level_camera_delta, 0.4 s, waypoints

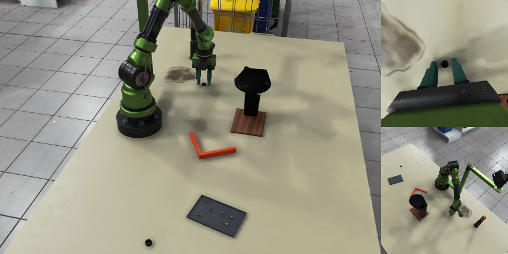R 53 878 1467, 0 100 -1, 98 0 -20, 35. Camera 898, 0 61 79, 100 1 0

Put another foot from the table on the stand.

R500506500500500500498
